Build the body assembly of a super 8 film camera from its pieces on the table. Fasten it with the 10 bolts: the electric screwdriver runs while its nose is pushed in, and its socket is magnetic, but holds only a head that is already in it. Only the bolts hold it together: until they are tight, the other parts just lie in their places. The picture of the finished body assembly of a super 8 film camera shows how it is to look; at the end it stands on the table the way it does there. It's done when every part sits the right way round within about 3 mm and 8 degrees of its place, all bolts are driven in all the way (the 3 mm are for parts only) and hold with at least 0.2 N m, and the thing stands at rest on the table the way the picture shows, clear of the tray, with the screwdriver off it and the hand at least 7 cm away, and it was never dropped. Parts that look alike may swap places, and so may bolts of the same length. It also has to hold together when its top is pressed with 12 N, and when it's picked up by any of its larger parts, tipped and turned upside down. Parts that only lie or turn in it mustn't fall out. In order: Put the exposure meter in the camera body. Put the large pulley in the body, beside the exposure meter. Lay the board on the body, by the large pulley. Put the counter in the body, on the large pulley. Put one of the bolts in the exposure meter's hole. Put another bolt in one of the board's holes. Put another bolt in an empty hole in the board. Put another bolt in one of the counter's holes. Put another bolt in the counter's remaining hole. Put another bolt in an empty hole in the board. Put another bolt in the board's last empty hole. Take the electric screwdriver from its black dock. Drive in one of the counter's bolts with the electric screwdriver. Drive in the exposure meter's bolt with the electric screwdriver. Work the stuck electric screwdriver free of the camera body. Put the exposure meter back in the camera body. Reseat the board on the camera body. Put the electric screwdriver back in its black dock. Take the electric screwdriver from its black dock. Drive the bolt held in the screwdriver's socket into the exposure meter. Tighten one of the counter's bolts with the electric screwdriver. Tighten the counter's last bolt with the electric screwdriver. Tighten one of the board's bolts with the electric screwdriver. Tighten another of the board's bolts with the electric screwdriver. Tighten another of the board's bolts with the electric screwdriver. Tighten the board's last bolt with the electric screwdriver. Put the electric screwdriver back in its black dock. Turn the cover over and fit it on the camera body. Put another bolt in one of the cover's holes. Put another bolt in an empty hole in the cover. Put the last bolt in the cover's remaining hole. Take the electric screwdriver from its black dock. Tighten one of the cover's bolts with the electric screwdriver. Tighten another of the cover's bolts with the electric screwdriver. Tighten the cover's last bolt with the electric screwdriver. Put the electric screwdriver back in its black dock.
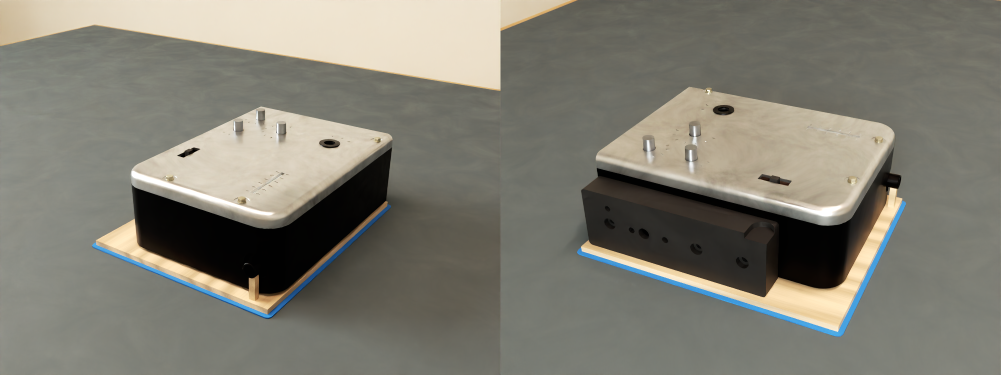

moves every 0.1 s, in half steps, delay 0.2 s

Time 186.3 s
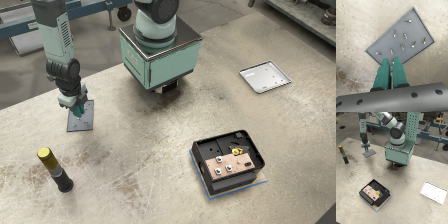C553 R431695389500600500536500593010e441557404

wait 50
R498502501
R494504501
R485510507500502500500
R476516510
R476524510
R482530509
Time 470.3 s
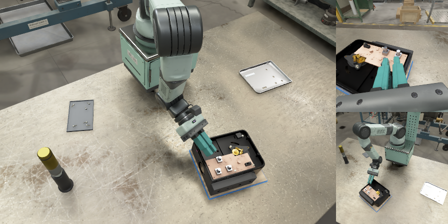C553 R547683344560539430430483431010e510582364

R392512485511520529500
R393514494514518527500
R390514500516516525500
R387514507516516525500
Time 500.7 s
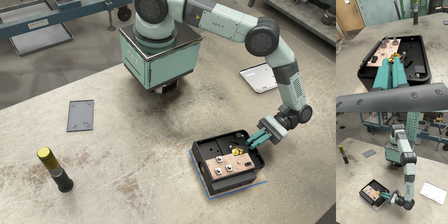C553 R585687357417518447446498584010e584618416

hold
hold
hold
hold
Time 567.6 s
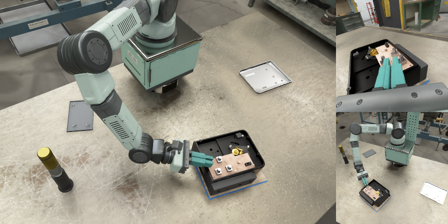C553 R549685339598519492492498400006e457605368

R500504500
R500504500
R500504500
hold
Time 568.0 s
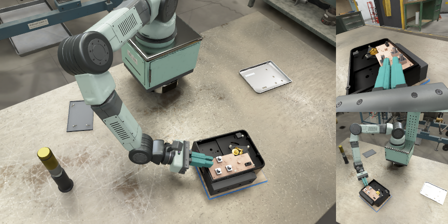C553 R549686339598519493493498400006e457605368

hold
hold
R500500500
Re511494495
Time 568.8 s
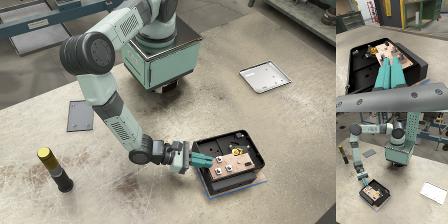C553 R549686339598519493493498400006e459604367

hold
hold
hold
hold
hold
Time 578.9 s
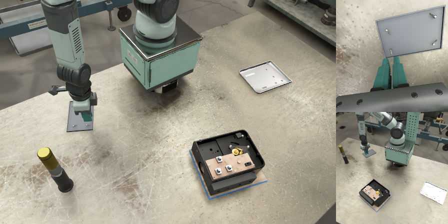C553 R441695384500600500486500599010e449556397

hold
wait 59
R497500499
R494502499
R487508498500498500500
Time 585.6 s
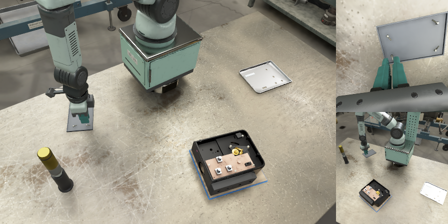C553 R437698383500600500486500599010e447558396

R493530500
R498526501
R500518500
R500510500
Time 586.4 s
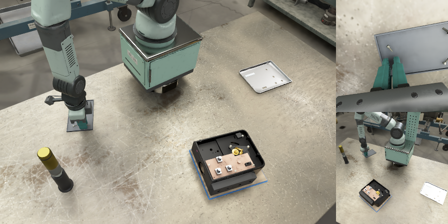C553 R434707383500600500484500599010e442567393

hold
hold
hold
hold
hold
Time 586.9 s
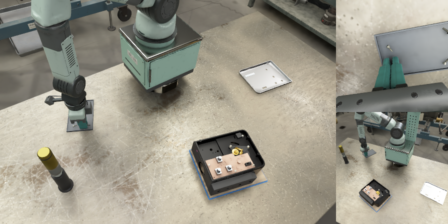C553 R434707383500600500484500599006e442567393

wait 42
R500498500
R500492500
R502486499
R501478497499502498500
R507476493500508496500
R520480483502520487500
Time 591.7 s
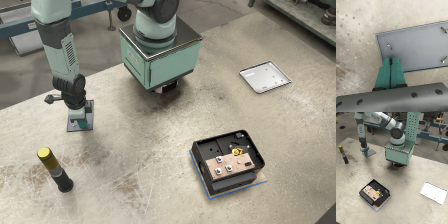C553 R435704383500600499485501599006e443565395

R535480469503534479500
R551476457506550472500
R566474447512560469500
R573474443517566466500
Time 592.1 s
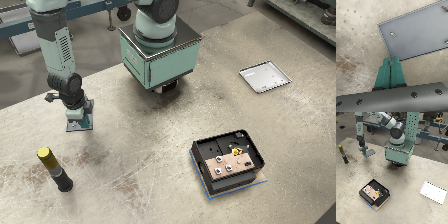C553 R440700378511599500504499600006e440563399

R575474442522566467500
R577474443528564469500
R579476446530560472500
R581478448534560474500
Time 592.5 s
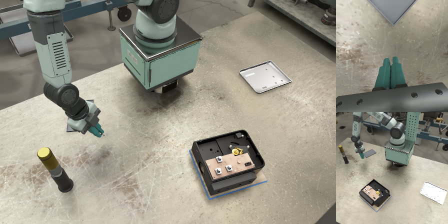C553 R456694366534594503548480585006e439564399

R585478447538560474500
R585478452542556476500
R589480454543556478500
R591482453547554480500
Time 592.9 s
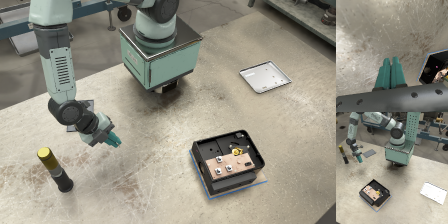C553 R473689354554584507572450548006e444568391

R590484456549550481500
R592484459551548480500
R595486460554548481500
R598486460557546481500
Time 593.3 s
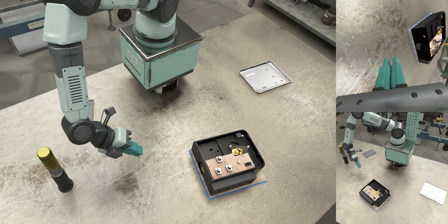C553 R493685345569572511573431497006e453572381

R597486463558542483500
R598488468559538482500
R601490470561536481500
R601492473564534482500
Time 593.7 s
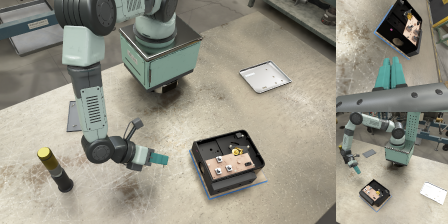C553 R514682336581557514554435447006e462579373

R601492477566530480500
R602492479569526478500
R593492482563522480500
R579494486555516482500
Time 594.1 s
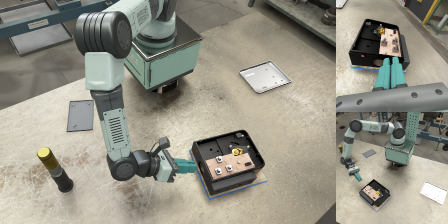C553 R536680331592537516530465411006e471588365

R560500491543510485500
R537508496525504491500
R515514498510502496500
R504520500
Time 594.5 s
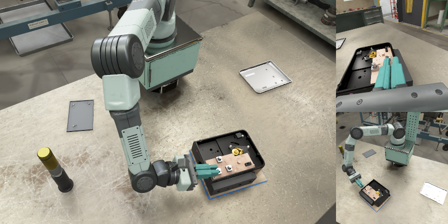C553 R551680329597519518519497402006e479600361

R500520500
R500516500
R500508500
hold
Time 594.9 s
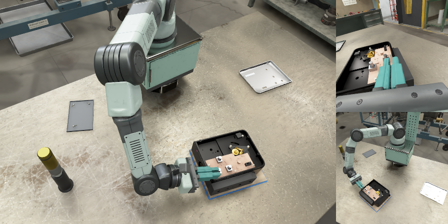C553 R552684329597518518518499402006e480605360

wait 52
R500502500
R499504498
R500504500
R500504500
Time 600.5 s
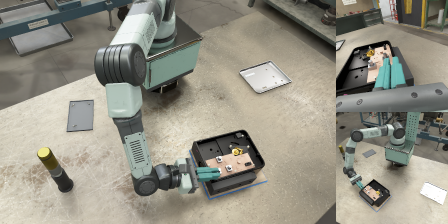C553 R552685329597518518518499402006e480606360

hold
hold
hold
hold
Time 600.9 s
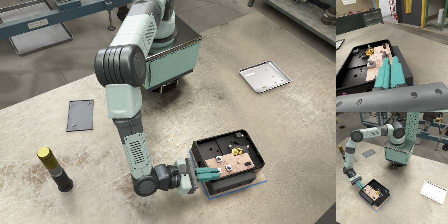C553 R552685329597518518518499402006e480606360

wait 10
R500500500499500498500
R500500500498500497500
R500502500
R500504500
R500506500
hold
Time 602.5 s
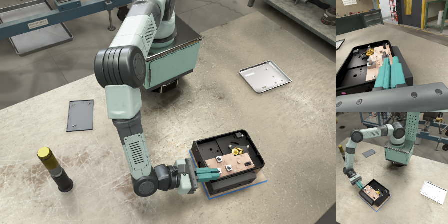C553 R552685329597517517518498402006e480607360

R500504500
hold
hold
hold
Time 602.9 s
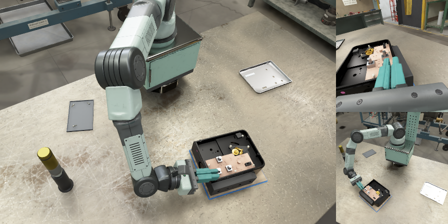C553 R552686328597517517518498402006e480608360

hold
hold
hold
hold
hold
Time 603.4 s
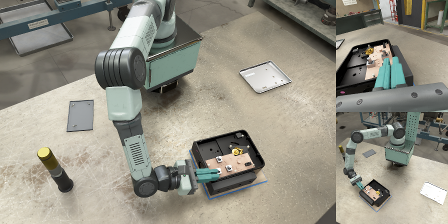C553 R552686329597517517518498402006e480608360

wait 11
R500500500500500500514
R500500500500500500504
hold
hold
hold
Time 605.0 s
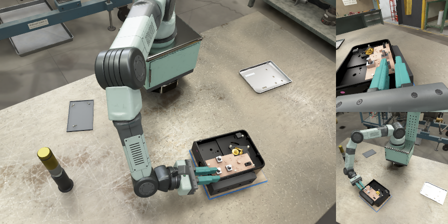C553 R552686329597517517518498402020e480608360

hold
hold
hold
hold
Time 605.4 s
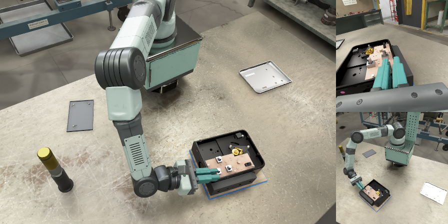C553 R552686329597517517518498402010e480608360

hold
hold
hold
hold
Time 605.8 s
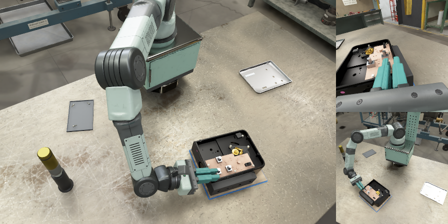C553 R552686329597517517518498402010e480608360

hold
hold
hold
hold
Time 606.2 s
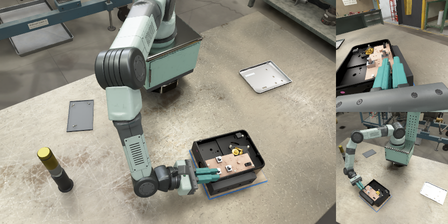C553 R552686329597517517518498402010e480608360

hold
hold
hold
hold
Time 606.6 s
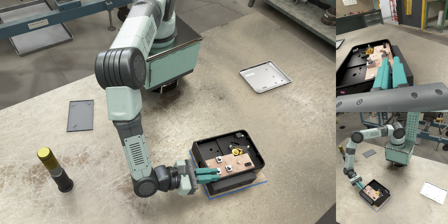C553 R552686329597517517518498402010e480608360

hold
hold
hold
hold
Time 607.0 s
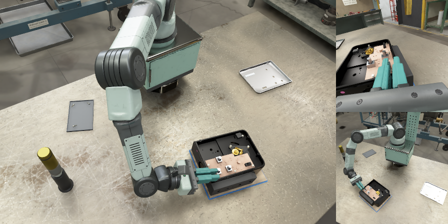C553 R552686329597517517518498402010e480608360

hold
hold
hold
hold
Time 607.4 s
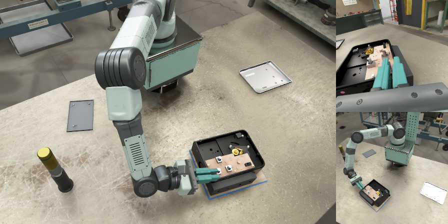C553 R552686329597517517518498402010e480608360

hold
hold
hold
hold
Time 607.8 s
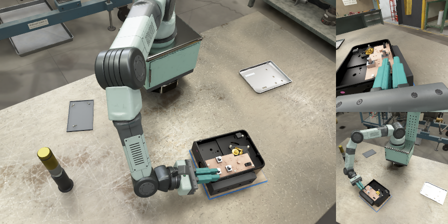C553 R552686329597517517518498402010e480608360

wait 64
R500498500
R500494500
R500488500
R499480498
R494472499497498502508
R479472497488496507500
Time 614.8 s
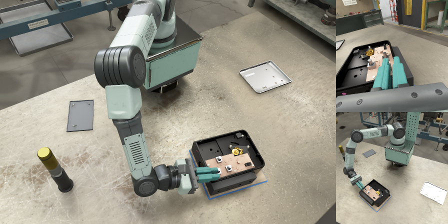C553 R552685329597517517518498402010e479607360

R461474491480494513516
R439470486471490518500
R421462483463486523508
R411460482456482525500
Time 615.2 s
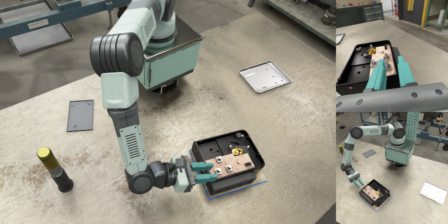C553 R547679327595525518522489403027e478599361

R410460483456478525508
R403462485458476524500
R402462486458474524509
R400462487459472521500
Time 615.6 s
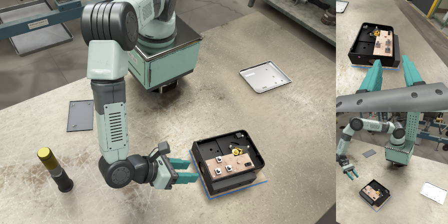C553 R527670323586548519539465415043e475583366

R402464490462470519508
R400466491463468520500
R404468494463468520500
R401468496463466520500
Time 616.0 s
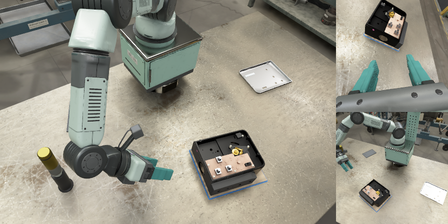C553 R503661320571568519564449442060e471571373

R400468498465464519500
R398470499466462521500
R400474498469462522500
R400474501470460523500
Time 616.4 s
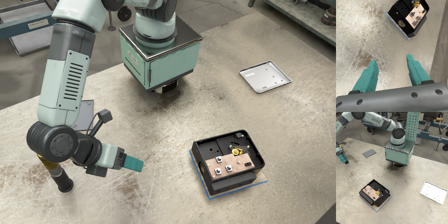C553 R481654320555582515583449476060e467564378

R399474504470458523500
R401476507474458526500
R399478508475458527500
R400478510477456531500
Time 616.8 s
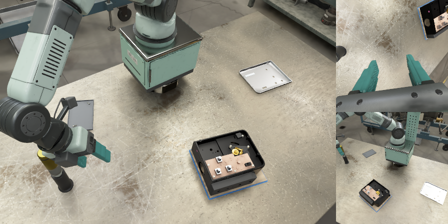C553 R462649320538592511592461508060e465560382

R404482512480456532500
R410482514484460531500
R424486514487466529500
R447492509492476521500
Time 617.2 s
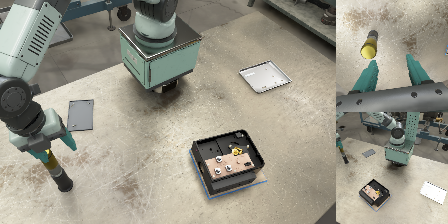C553 R439644323511599503588489546060e463553389

R470498505497486514500
R487508501500494507500
R496512500
R500512500
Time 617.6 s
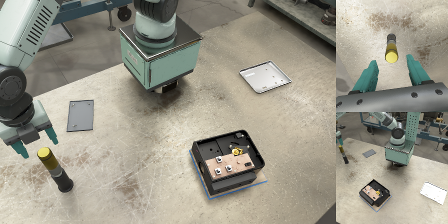C553 R431643324500600500582500557060e463551391

R502508499
hold
hold
hold
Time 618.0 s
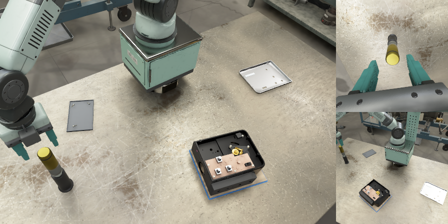C553 R431645324500600500582500557060e463552391

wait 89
R500502500
R500508500
R501518502
R503530501
R502544499
R500556500
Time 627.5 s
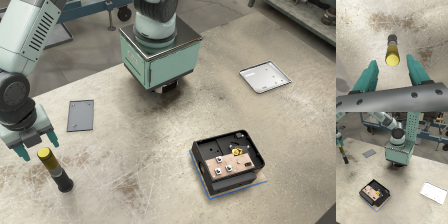C553 R431647324500600500582500557060e463552390

R501562502
R500560500500500500490
R500552500
R500542500500500500484
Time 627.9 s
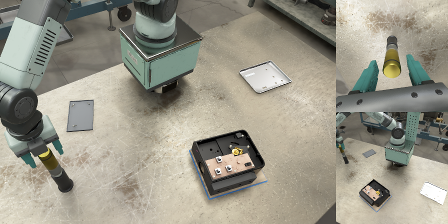C553 R431658324500600500582500557060e461557387

R500526500
R500516500
R500506500
R500502500500500500460
